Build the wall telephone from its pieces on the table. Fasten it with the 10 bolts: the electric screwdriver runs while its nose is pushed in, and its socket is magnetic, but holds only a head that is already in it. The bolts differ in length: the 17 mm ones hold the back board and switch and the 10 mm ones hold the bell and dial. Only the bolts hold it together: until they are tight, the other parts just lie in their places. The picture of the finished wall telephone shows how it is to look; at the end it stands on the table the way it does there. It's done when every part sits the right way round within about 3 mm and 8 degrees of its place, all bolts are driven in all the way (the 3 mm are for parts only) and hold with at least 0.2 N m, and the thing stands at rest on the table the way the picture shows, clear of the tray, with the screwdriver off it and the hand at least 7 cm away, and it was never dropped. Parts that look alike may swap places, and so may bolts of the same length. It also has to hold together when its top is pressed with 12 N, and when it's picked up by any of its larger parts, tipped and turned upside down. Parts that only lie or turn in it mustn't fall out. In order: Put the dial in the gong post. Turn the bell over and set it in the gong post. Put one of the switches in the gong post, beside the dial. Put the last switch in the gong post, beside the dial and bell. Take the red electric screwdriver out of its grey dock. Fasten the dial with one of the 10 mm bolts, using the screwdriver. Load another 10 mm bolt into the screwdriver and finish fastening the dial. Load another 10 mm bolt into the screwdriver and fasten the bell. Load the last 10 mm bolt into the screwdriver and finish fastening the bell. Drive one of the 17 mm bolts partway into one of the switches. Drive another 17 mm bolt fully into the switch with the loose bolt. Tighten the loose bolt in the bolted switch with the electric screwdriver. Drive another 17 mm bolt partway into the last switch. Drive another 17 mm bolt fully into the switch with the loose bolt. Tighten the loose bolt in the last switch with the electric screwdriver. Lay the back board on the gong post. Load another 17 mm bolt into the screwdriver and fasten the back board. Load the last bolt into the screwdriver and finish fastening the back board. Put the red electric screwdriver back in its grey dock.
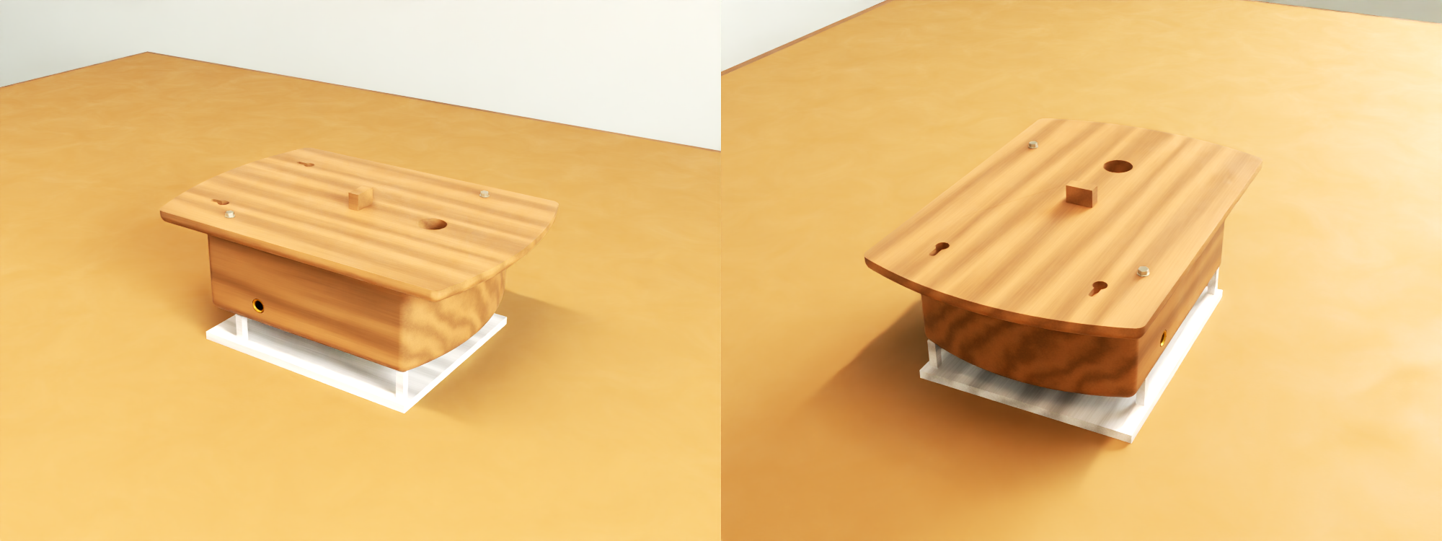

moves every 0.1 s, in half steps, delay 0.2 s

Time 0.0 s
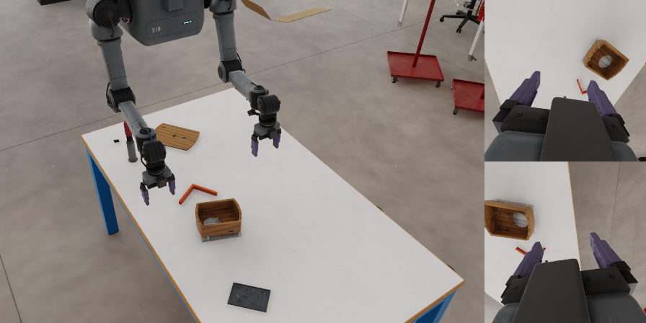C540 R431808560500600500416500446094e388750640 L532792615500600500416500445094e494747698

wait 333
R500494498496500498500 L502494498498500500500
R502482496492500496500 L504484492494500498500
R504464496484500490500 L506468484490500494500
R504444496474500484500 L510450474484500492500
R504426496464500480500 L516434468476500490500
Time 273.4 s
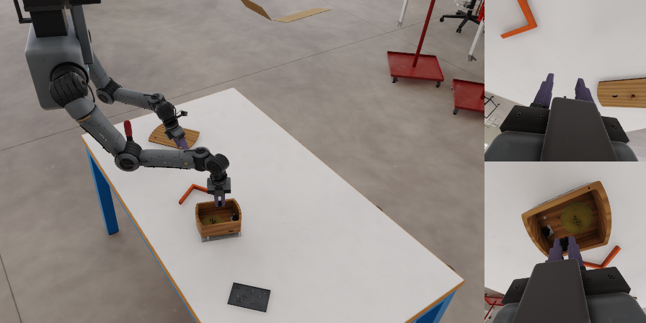C540 R489847589502600501400502493015e400788600 L439844684532595501439519576044e348798730

R508502493
hold
hold
hold
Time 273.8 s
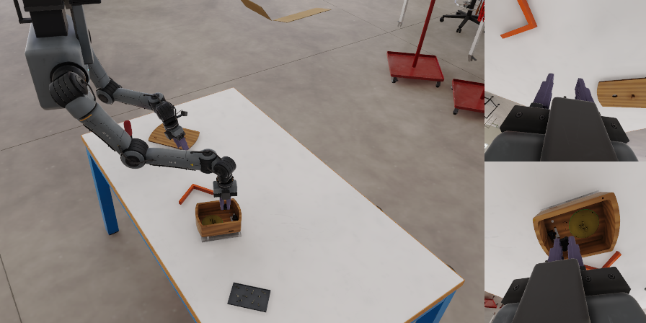C540 R492847588501600501401501489015e404786599 L439844684532595501439519576044e348798730

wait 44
R500504500
R500512500
R499522503
R499534503
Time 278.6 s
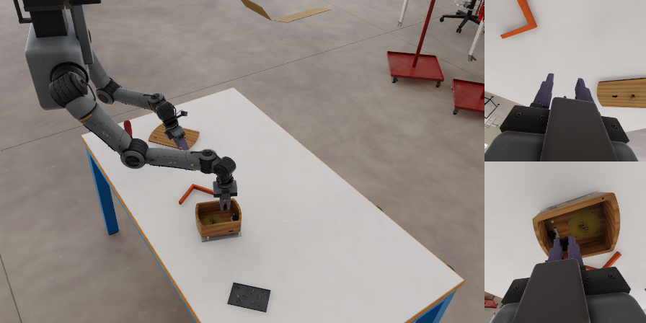C540 R492849588501600501401501489015e404786600 L439844684532595501439519576044e348798730

R498548501
R500558500
R501556502
R501550502500498500500
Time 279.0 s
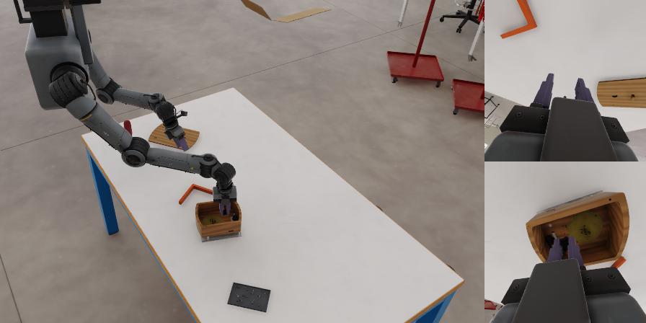C540 R492859588500600501401501489015e405785602 L439844684532595501439519576044e348798730

R500538500
R500526500
R498514501
hold
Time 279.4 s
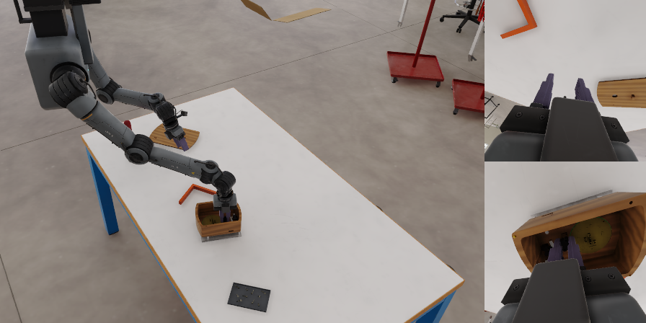C540 R492868588500600501401500489015e408782602 L439844684532595501439519576044e348798730

hold
hold
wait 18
R500502500
R502506499
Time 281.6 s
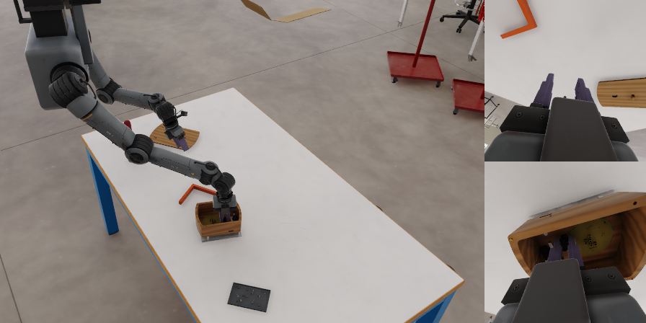C540 R492868588500600501401501489015e408782602 L439844684532595501439519576044e348798730

R502508499
R500508500
R498508501
R500506500500502500500
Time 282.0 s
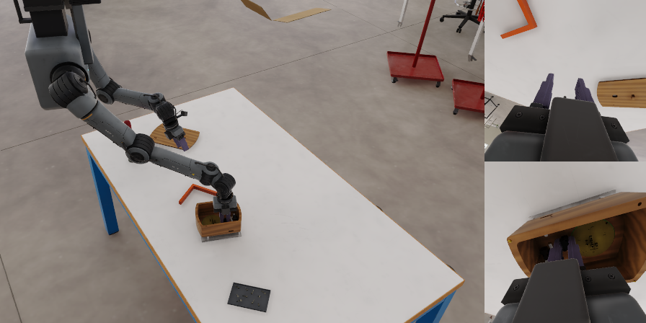C540 R492870588500600501401501489015e409782602 L439844684532595501439519576044e348798730

hold
R500502500
hold
hold
hold
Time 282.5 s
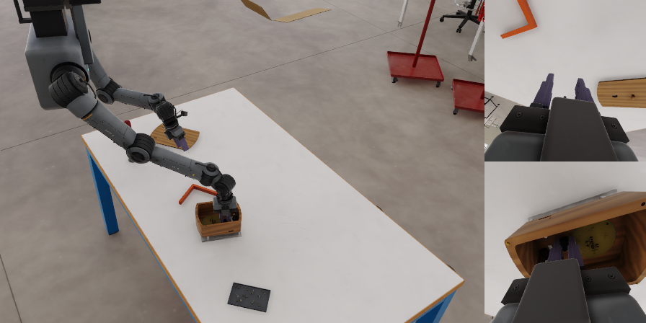C540 R492870588501600501401501489015e410781602 L439844684532595501439519576044e348798730

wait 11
R498500501
hold
R500500500500500500514
R500500500500500500509
hold
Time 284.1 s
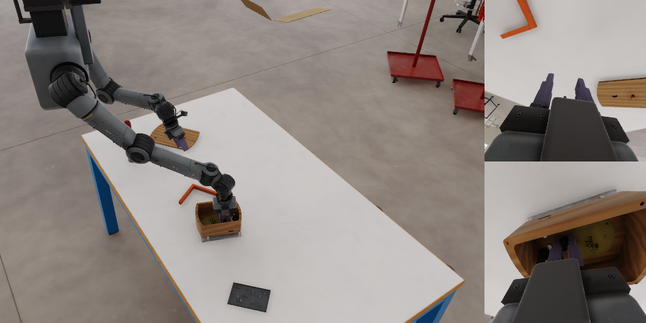C540 R492870588500600501401501489015e409781602 L439844684532595501439519576044e348798730

hold
hold
hold
hold
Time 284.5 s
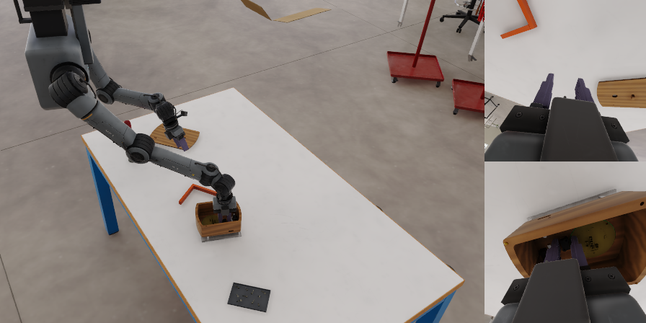C540 R492870588500600501401501489024e409781602 L439844684532595501439519576044e348798730

R500494500
R500486500
R500474500
R500458500
R502438499
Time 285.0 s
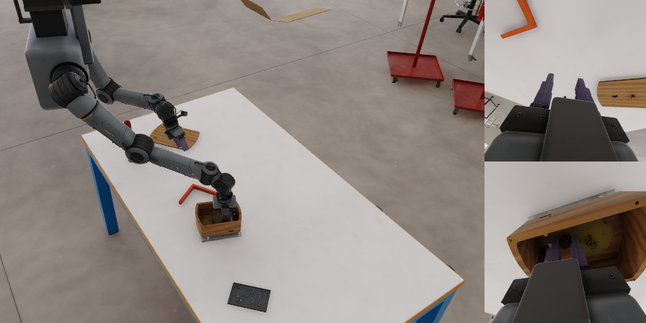C540 R492867588501600501401501489024e408783602 L439844684532595501439519576044e348798730

R500428500
R500430500
R498440501
R500456500
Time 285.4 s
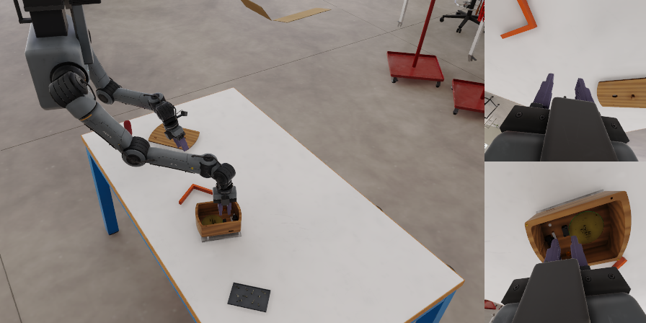C540 R492852588501600501401501489024e404786601 L439844684532595501439519576044e348798730

R499472498
R499488498
hold
R500500500
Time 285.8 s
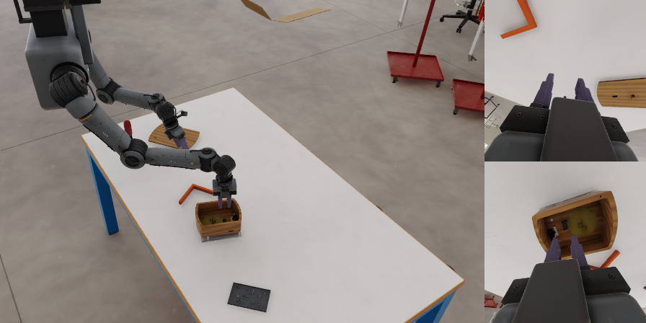C540 R492845588501600501401501489024e403786599 L439844684532595501439519576044e348798730

hold
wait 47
B498501501
B488505504
B473510510
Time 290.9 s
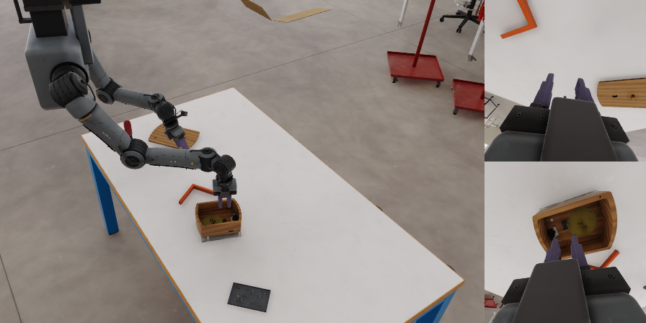C540 R492845588501600501401501489024e403786599 L439844684532595501439519576044e348798730

B460514514
B454516517
B454517516
B462514514
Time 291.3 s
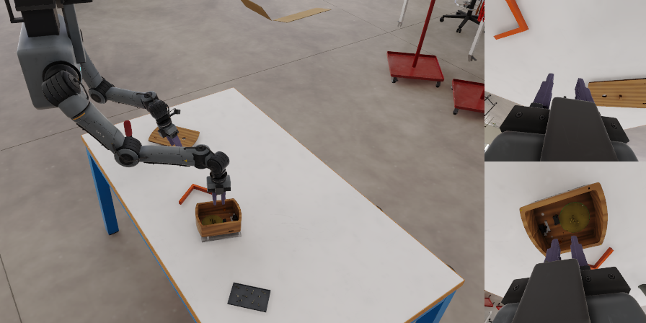C540 R480846595500600501401500486024e389786604 L424844689531595503436519574044e328798732

B475509509
B490504504
hold
hold
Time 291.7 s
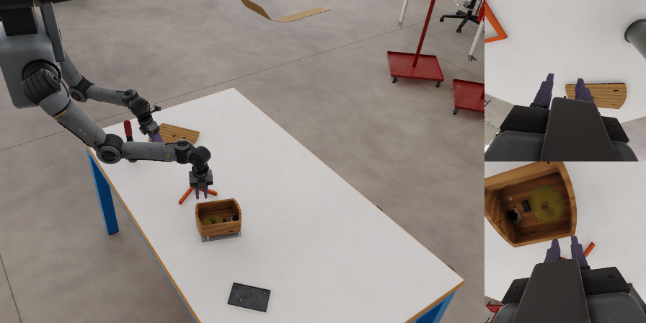C540 R465846602500600501402500482024e378786607 L406845694531595504433519572044e313798734

hold
hold
hold
hold
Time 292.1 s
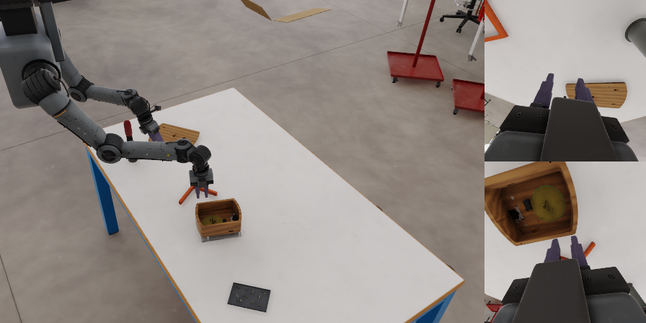C540 R467845602500600501402501482024e378786607 L408844694532595504433519572044e314798733

hold
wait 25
L501500502500500500503
L499496511499496498500
L496492524497492497500
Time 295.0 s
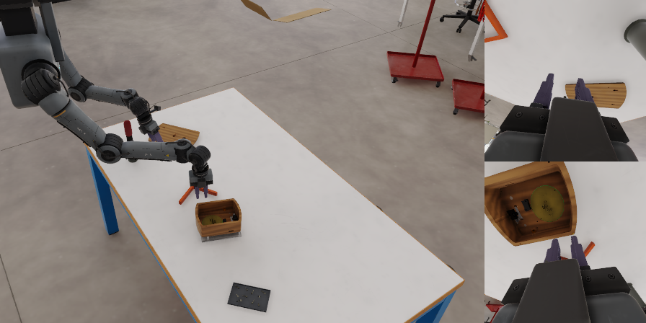C540 R467845602500600501402501482024e378786607 L408844694532595504433519572044e314798734

L493484543495488495495
L491478560494482493494
L491474575492476492500
L490470586491474490500
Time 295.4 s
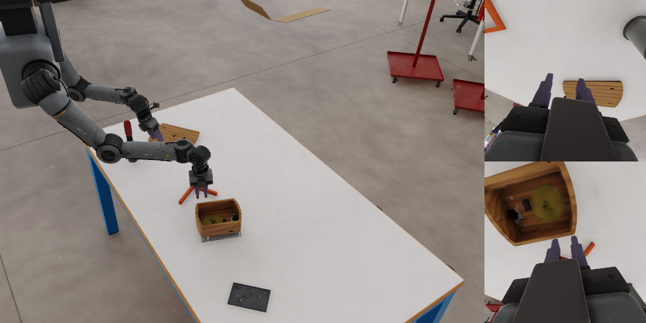C540 R467845602500600501402501482024e378786607 L407841701534594503429524566047e308799736

L486470589491474488500
L486472589491472488500
L486470587491472488500
L486468587491472488497
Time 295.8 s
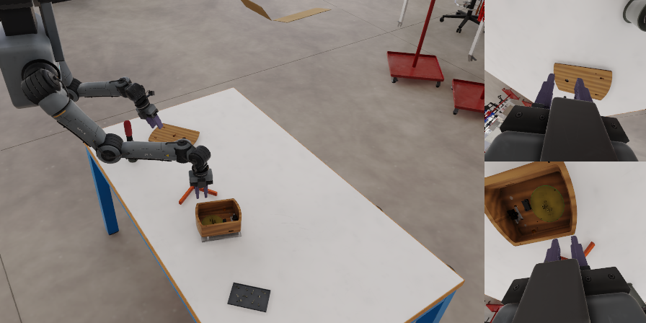C540 R467845602500600501402501482024e378786607 L404835720541591504420534549041e297800736

L485468585491472490500
L482472581492474492500
L474486567493474496500
L465506547492476500500
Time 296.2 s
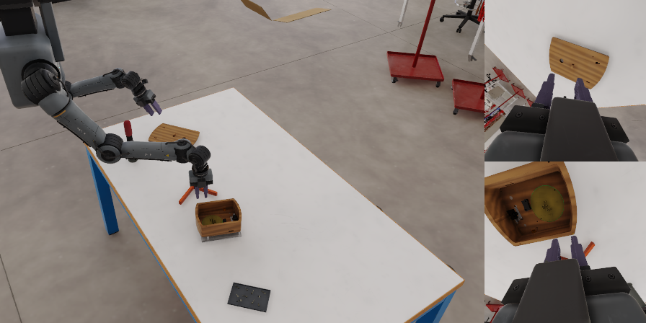C540 R467846602500600501402501482024e378786607 L401828739547588507415544528041e291802728

L450526522492478508500
L437542498491480515500
L430554486493482519500
L428562478493484520500
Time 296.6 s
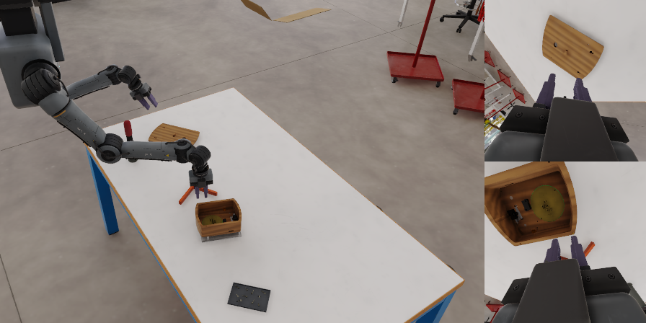C540 R467845602500600501402501482024e378786607 L392831747543590509410543509038e284802722

L426562472493484520500
L426562472491482521500
L424562473491482521500
L424562473491484521500
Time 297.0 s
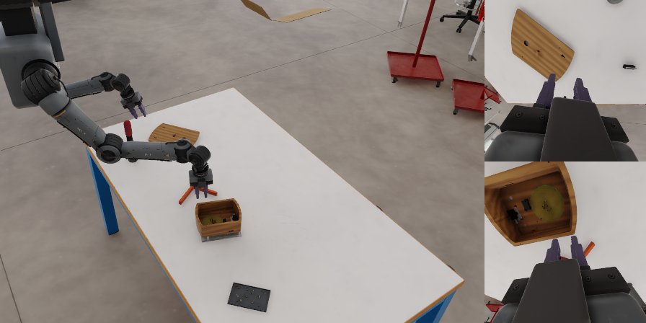C540 R467845602500600501402501482024e378786607 L375844742528596508404529495038e273800723

L423560477491484521500
L425560476491484519500
L436552476493486519500
L447542479494488516500
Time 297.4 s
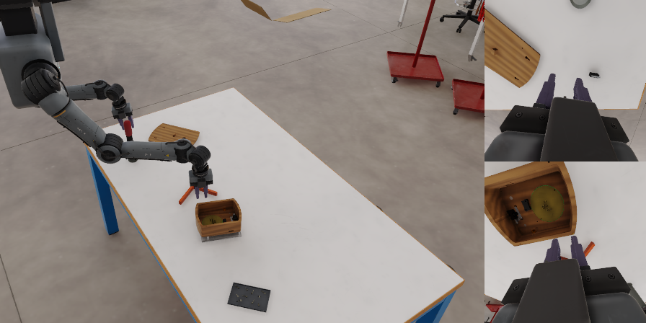C540 R467845602500600501402501482024e378786607 L359858736512599504403512480038e264798720

L463528485495490512500
L475518490498494507500
L488508495499498502500
hold
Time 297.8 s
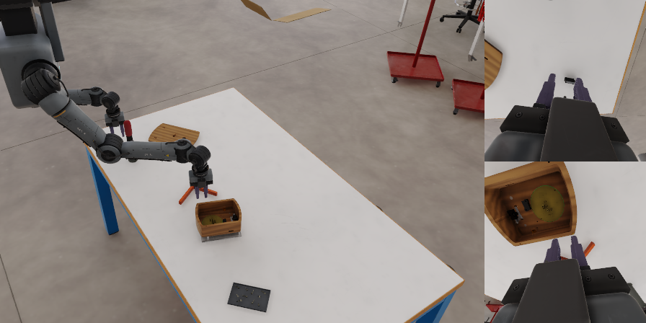C540 R467845602500600501402501482024e378786607 L348866732501600500404501472038e261797719

hold
L500500500
hold
hold
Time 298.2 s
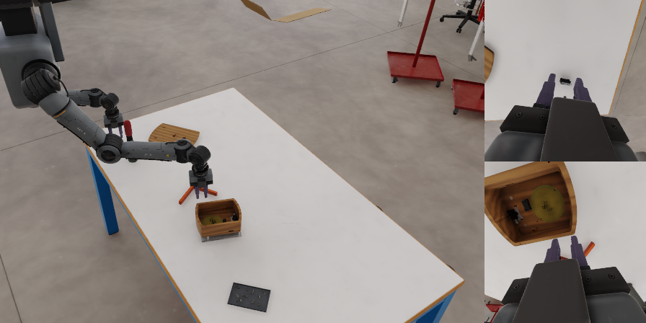C540 R467845602500600501402501482024e378786607 L347867732500600499404500471038e261797718

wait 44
L500500500500498500503
L498500501500492500500
L496502501500484500497
L497502503500474500500
L495502505500464500493
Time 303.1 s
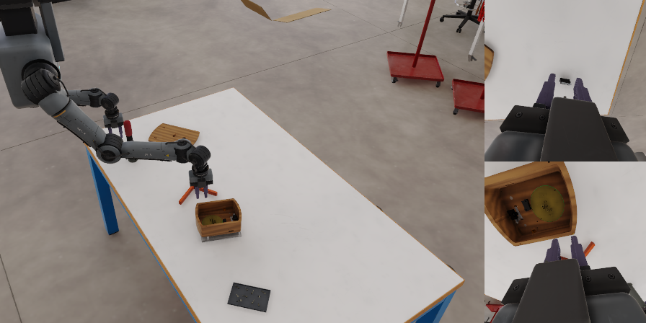C540 R467845602500600501402501482024e378786607 L347867732500600499406500467041e260796718

L495502505500456500500
L493502504500452500500
L491502505500450500500
L491504505500450500500
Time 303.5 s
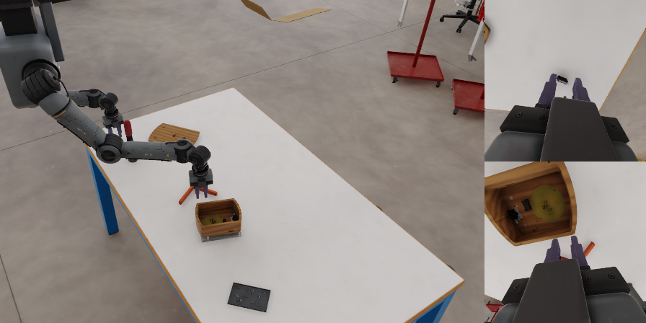C540 R467845602500600501402501482024e378786607 L346868733501600499419500441034e259796716

L491504506500450500500
L493502506500450500496
L493502504500452500500
L493504504500452500495
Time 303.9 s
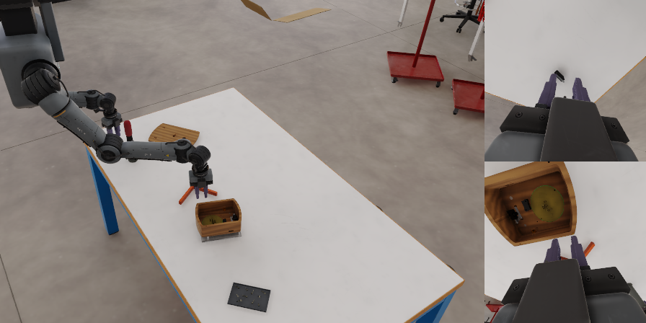C540 R467845602500600501402501482024e378786607 L344868734501600499448500415034e257795714

L493504504502450501500
L493502506502450501500
L491502506500452500500
L493504504500454500500
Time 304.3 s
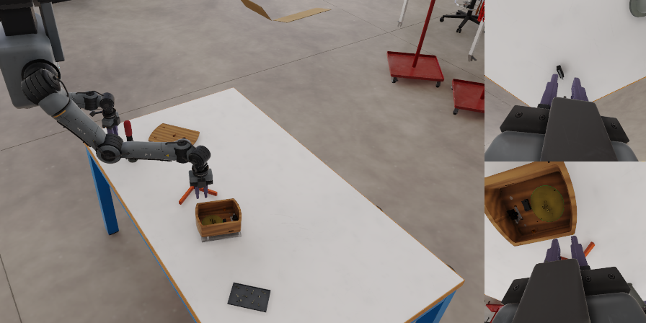C540 R467845602500600501402501483024e378786607 L342869735500600500484500401029e256794714

L495504503500458500500
L495502505500466500503
L497500503500476500500
L498500501500486500500
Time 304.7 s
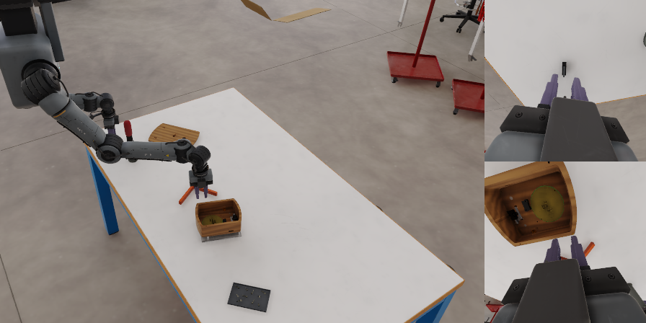C540 R467845602500600501402501482024e378786607 L341870737500600500518500402029e256794711

hold
L500500500500500500496
hold
hold
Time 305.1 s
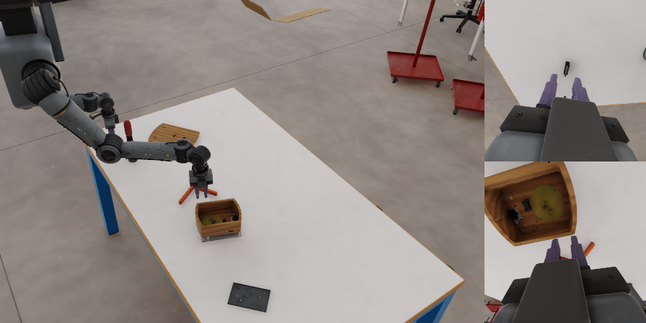C540 R467845602500600501402501482024e378786607 L340870737500600500527500404032e256794711

L500500500500500500506
hold
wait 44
L500504500
L500516500
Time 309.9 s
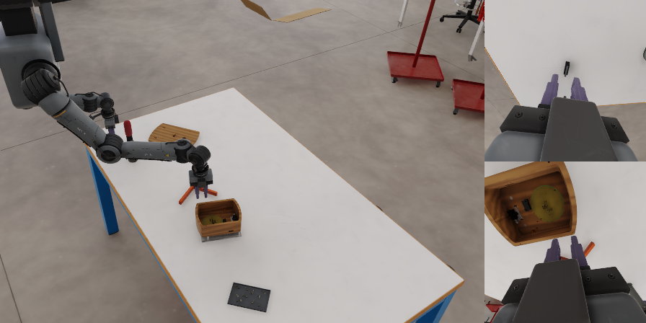C540 R467845602500600501402501482024e378786607 L340870737500600500527500404028e256794711

L500526500500502500500e510502489
L500530500
L500530500500502500500
L501524502
